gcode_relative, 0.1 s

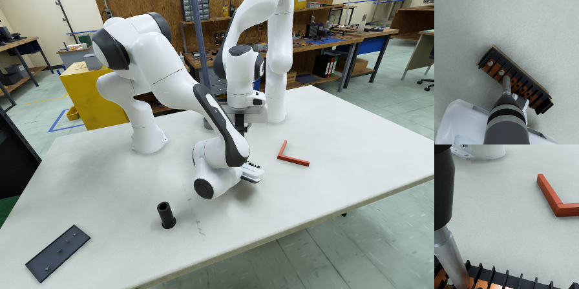R 433 7 812, -57 73 -37, 79 62 0, 0. L 389 7 952, 0 0 -100, 43 90 0, 35. Camera 993 -254 1360, -78 21 -59, 31 95 -7

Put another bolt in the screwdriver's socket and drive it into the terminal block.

T1 G91 G1 X0.0 Y0.0 Z0.0 A0.0 B0.0 C0.0 S0.3
T2 G91 G1 X0.0 Y0.0 Z0.0 A0.0 B0.0 C0.0 S0.4
